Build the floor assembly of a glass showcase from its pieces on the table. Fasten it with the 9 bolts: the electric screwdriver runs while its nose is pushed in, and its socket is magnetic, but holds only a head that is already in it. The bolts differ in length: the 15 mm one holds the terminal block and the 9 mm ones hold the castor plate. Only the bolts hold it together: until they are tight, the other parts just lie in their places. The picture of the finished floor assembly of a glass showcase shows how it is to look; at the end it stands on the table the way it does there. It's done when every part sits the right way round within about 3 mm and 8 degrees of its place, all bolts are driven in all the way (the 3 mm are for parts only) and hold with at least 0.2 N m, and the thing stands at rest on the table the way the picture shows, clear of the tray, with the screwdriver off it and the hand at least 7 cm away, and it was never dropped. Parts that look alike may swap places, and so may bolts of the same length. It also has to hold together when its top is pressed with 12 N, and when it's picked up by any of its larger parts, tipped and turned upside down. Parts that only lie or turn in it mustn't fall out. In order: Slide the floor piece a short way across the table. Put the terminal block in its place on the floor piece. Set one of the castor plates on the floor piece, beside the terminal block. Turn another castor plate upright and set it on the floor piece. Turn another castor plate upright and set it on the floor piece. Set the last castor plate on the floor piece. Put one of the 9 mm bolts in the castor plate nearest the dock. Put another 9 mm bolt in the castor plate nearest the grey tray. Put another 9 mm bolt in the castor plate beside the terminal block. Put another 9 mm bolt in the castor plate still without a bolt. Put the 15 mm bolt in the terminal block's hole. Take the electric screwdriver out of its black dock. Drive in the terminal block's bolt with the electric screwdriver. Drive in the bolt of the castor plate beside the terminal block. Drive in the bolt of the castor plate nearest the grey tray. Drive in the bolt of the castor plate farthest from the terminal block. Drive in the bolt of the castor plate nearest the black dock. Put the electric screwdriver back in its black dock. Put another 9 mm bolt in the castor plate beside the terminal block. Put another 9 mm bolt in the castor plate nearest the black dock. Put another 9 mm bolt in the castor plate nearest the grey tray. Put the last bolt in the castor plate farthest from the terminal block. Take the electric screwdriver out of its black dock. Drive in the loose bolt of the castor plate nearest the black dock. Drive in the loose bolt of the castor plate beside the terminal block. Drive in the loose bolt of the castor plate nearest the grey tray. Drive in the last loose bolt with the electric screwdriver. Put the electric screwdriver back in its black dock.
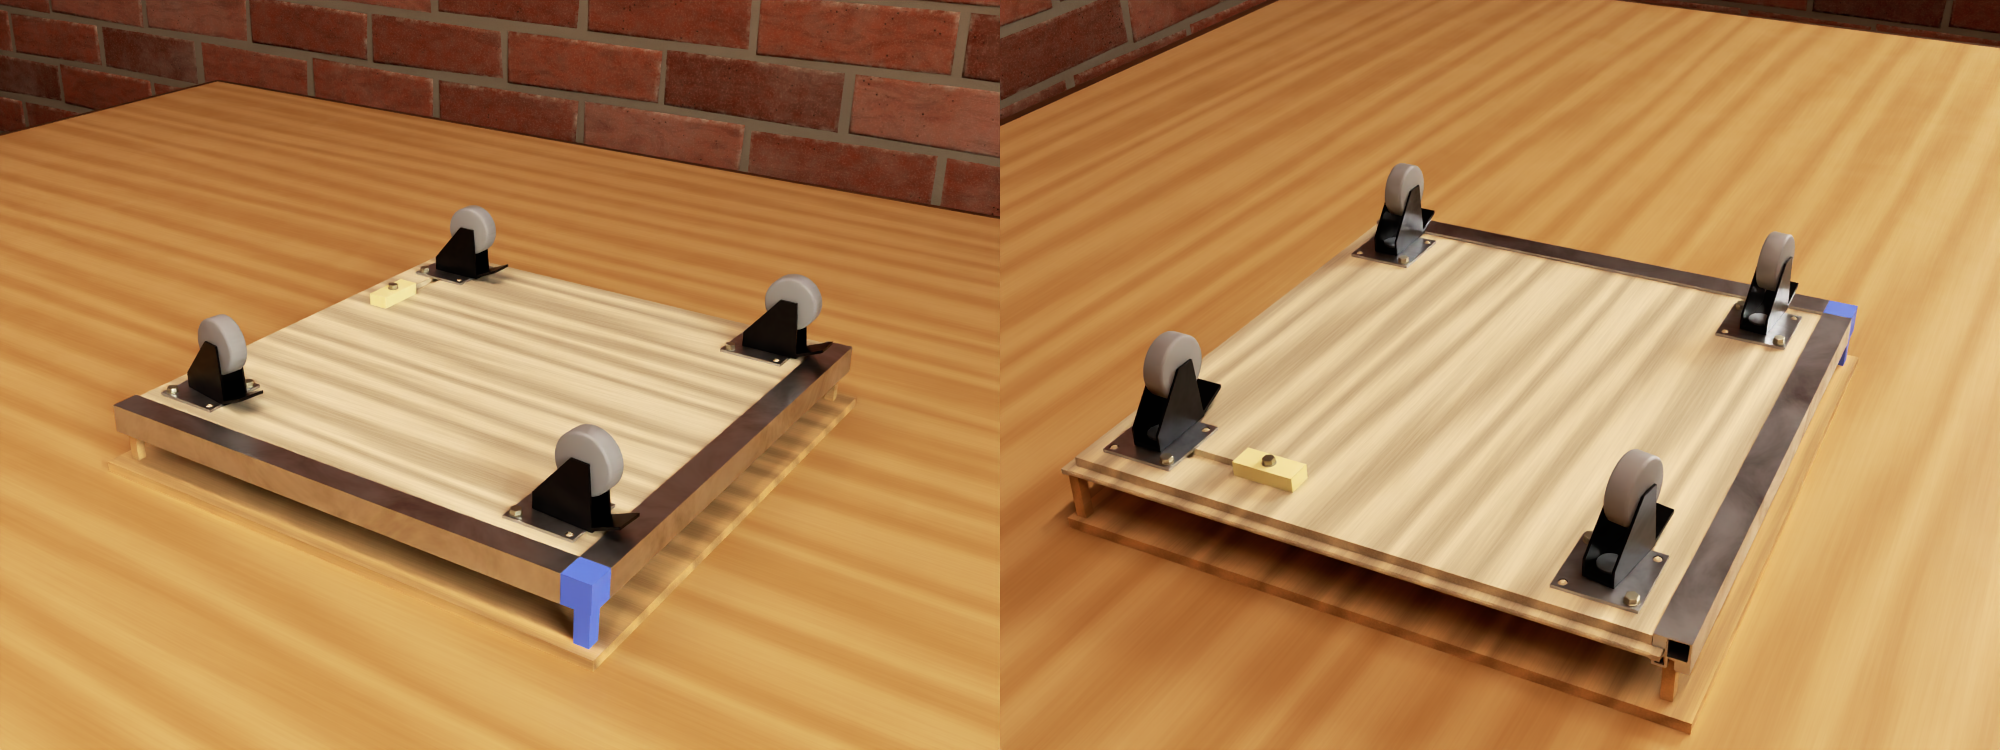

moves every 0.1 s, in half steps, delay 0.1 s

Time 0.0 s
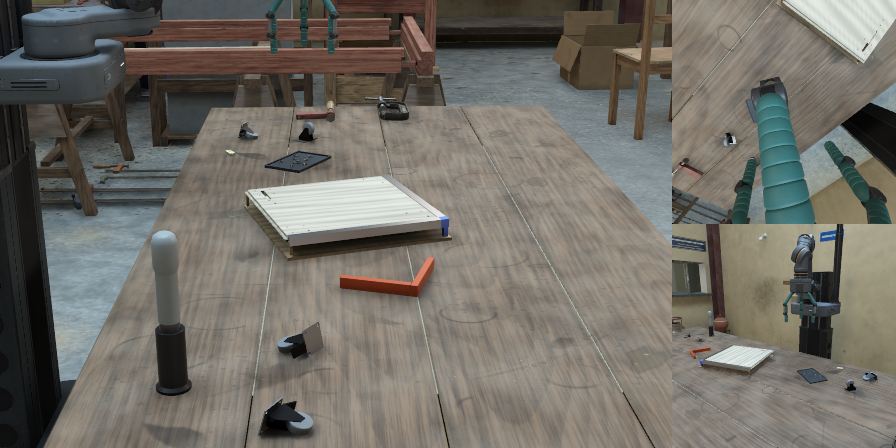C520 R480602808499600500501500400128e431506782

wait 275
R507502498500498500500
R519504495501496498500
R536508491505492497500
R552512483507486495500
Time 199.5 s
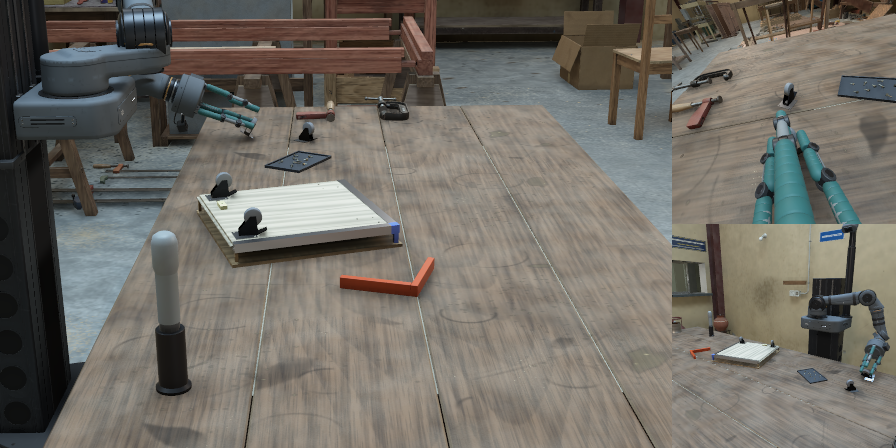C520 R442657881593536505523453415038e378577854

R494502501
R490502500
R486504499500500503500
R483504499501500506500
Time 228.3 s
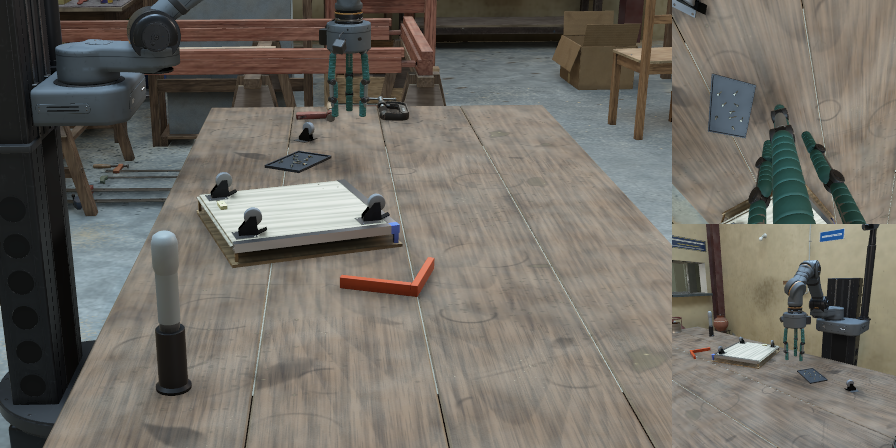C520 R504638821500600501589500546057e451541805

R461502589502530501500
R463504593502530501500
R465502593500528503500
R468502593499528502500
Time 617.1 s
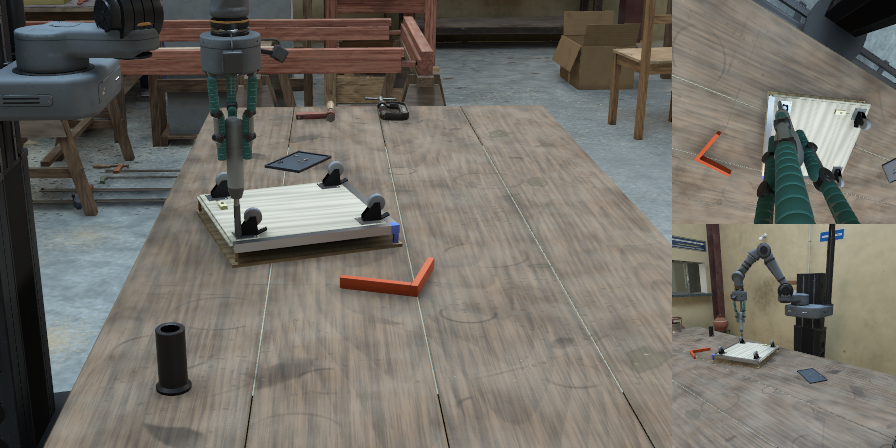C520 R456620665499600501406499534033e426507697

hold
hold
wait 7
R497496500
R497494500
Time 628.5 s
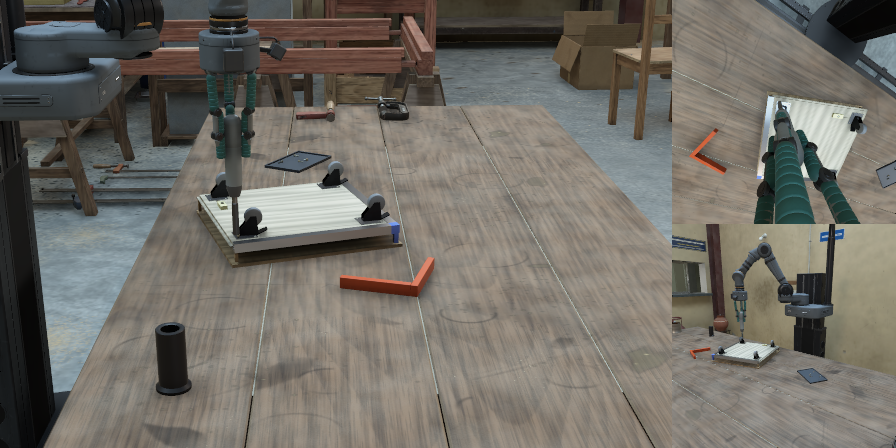C520 R455620666499600501405499530033e425506698

R501498498500488500500
R503500497500488500500
R501500498500488500500
R503500500500488500500
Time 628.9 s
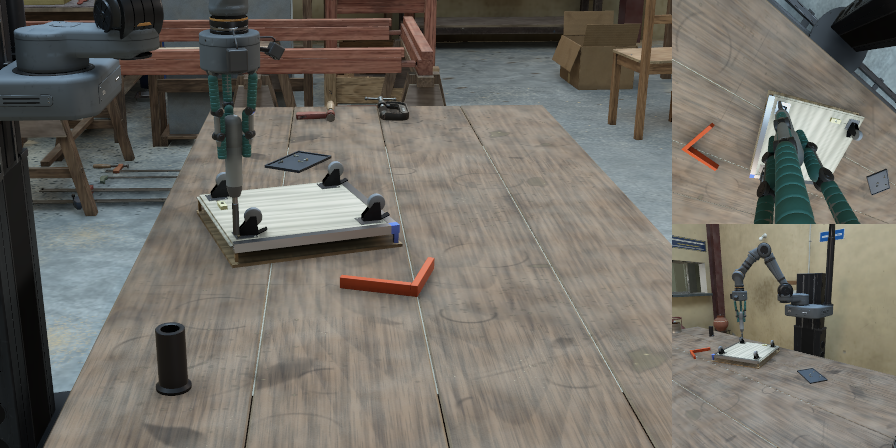C520 R455620666499600501402499521033e425506697

R502500501500490500500
R502498501500490500500
R500498503500488500500
R499500502500488500500
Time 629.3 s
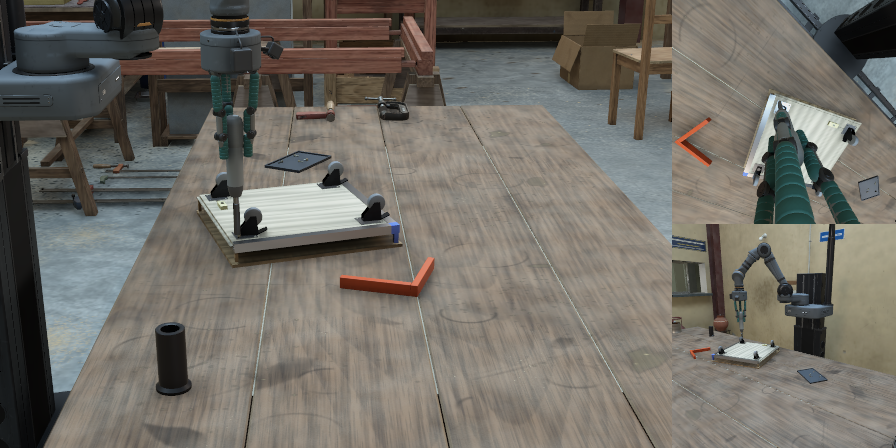C520 R455620666499600501401499512033e426506697

R497500500500488500500
R497500500500488500500
R500500500500488500500
hold
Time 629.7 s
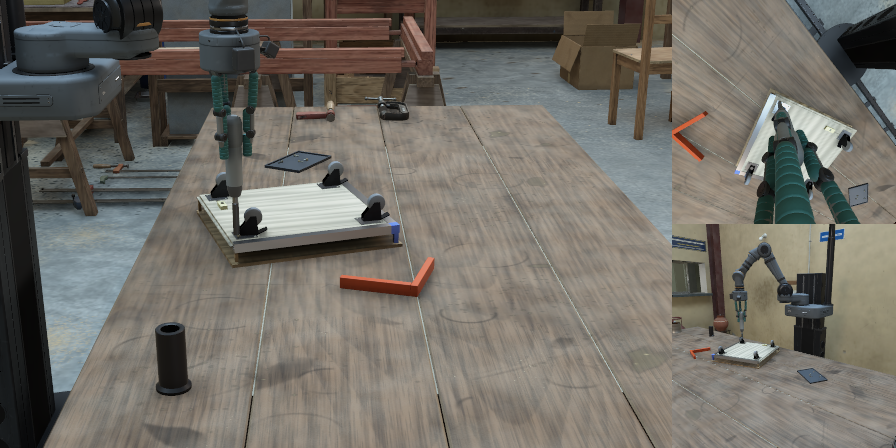C520 R455620666499600500400499503033e425506697

hold
hold
hold
hold
R500496500
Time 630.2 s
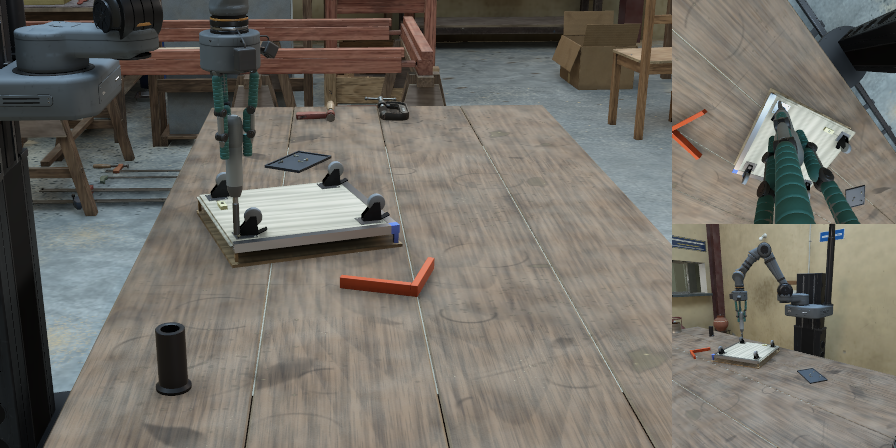C520 R455620666499600500400499501033e425506697

R500492500
R501488493
R500490484
R500494482
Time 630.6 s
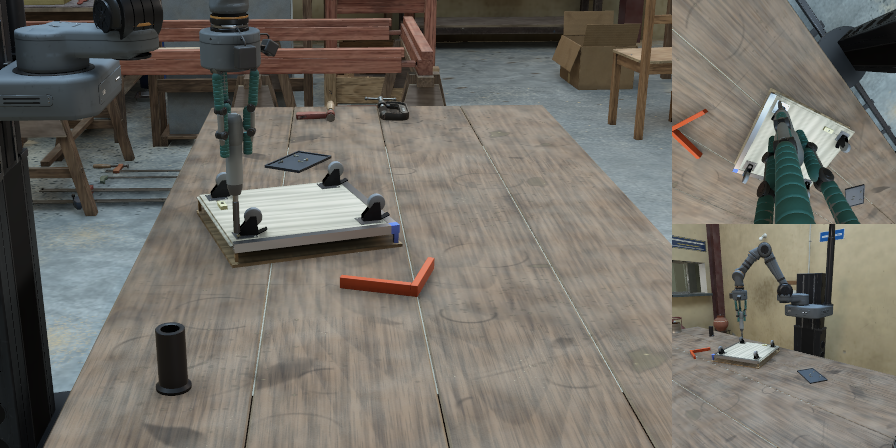C520 R455619665499600500400499501033e425506697

R500496484
R499498492
hold
hold
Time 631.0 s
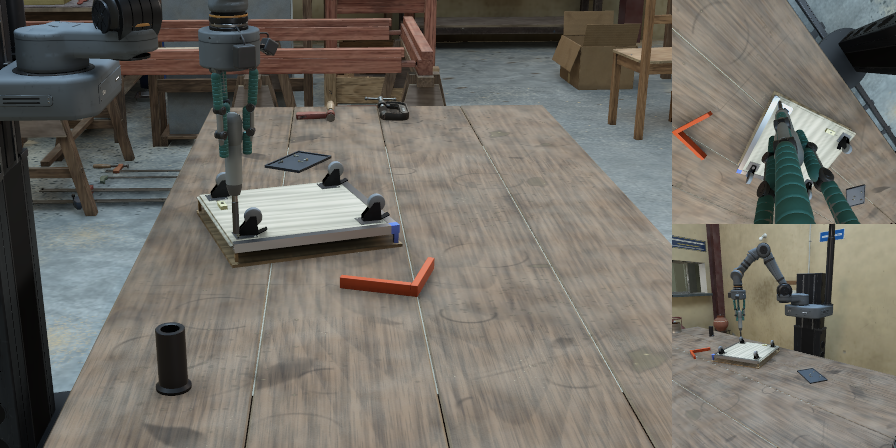C520 R455618662499600501400499501033e425506695

hold
hold
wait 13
R500498500500504500500
R500498503500510500500
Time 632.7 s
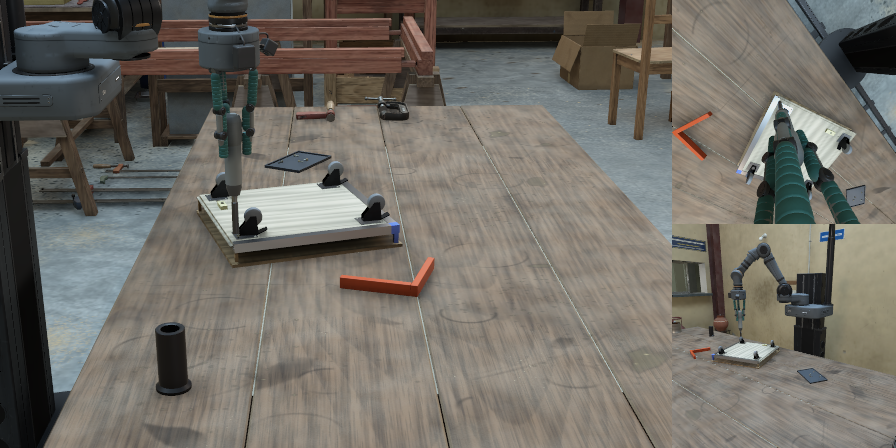C520 R455618662499600500400499501033e425506695

R501498506500520500500
R501498508500526500500
R500498510500530500500
R500498510500532500500
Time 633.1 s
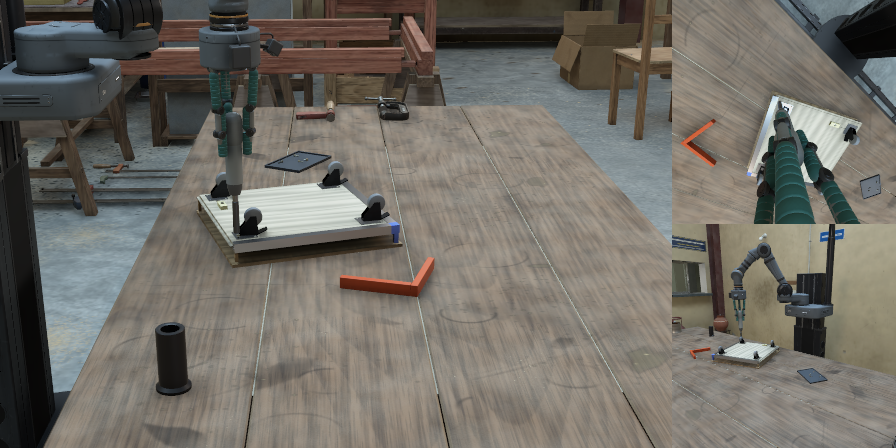C520 R455618663499600501401499515033e425506696

R501498511500532500500
R501498508502528501500
R501500506500520503500
R500500503500514500500
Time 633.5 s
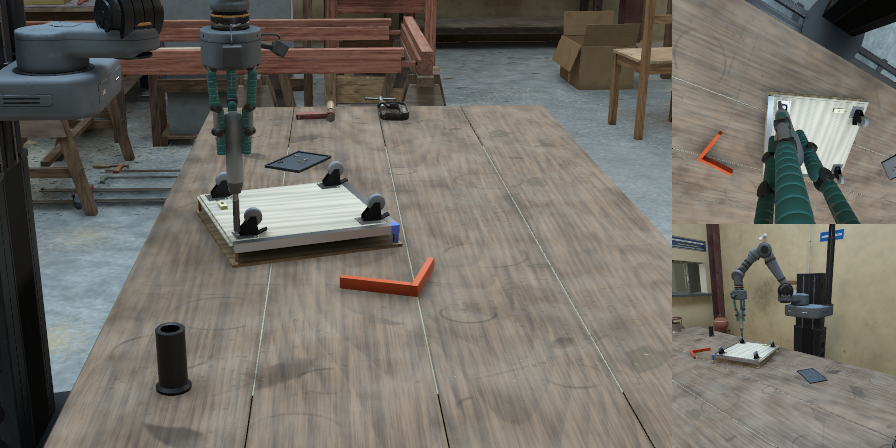C520 R455618665498600502408498539033e425506698

R500500503
R499502502
R500504500
R500504500
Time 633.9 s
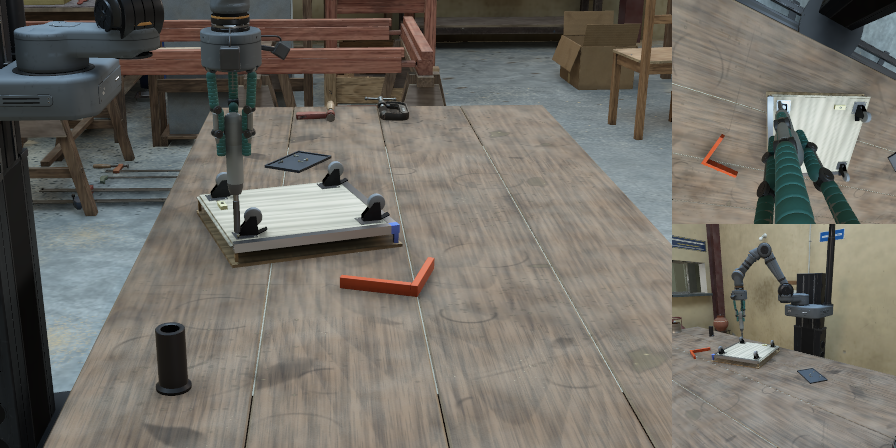C520 R455619666499600501410498543033e426507698

R500502500
R498502499
R500504500
R500498500
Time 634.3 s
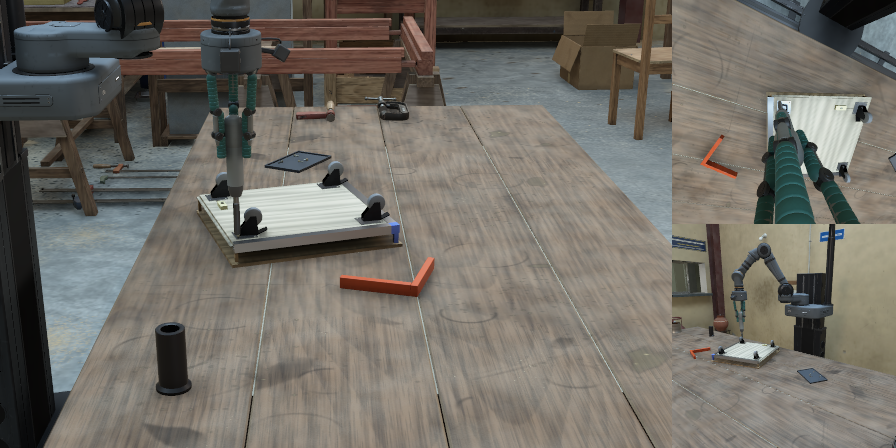C520 R455620666499600501410498543033e426507697

hold
hold
hold
hold
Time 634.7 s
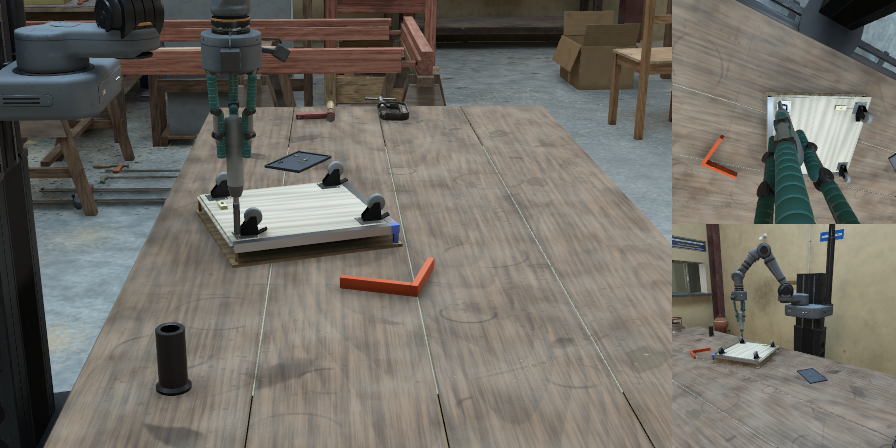C520 R456620666499600501410498543033e426507698

hold
hold
R500498500500496500500
R501498498500492500500
R501500498500490500500
